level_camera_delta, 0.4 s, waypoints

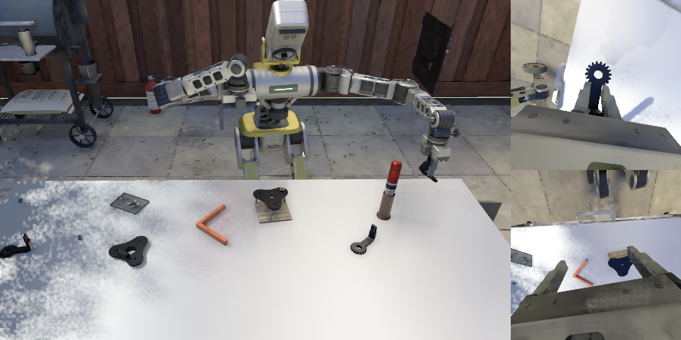R -51 666 1215, 0 100 -1, 98 0 18, 110. L 630 830 1177, 2 100 0, 15 0 -99, 20. Base. Camera 1685, 0 58 82, 100 -1 0

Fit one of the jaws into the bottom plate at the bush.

R500500500 L356472498510480548480 B500500500
